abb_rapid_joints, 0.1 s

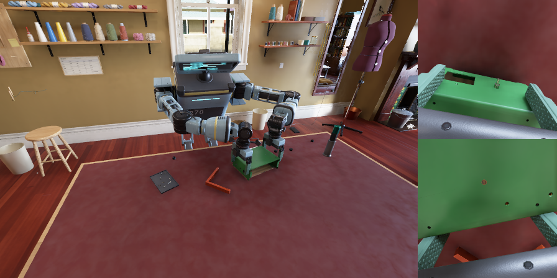R joints 113 -9 -89 61 -99 90 -35, 529 100 61, 1 -4 -100, 97 25 0, 110. L joints 112 61 -89 112 -97 88 -24, 472 317 62, -2 4 -100, 97 25 -1, 110. Torso joints 356. Base. Camera 1254 -239 688, -84 20 -51, 23 97 0
T_ROB_R: MoveAbsJ [112.9,-9.2,-89.1,60.6,-99.1,90.4,-34.6], vmax, fine, tool0;
T_ROB_R: g_MoveTo 110.0;
T_ROB_L: MoveAbsJ [111.6,60.8,-88.6,111.5,-97.3,87.7,-24.5], vmax, fine, tool0;
T_ROB_L: g_MoveTo 110.0;
Set_torso [355.6];
Set_base [0.0,0.0,0.0];

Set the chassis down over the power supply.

T_ROB_R: MoveAbsJ [113.0,-9.6,-88.7,61.0,-98.8,90.3,-33.5], vmax, fine, tool0;
T_ROB_L: MoveAbsJ [111.8,60.6,-88.3,112.0,-96.9,87.7,-23.9], vmax, fine, tool0;
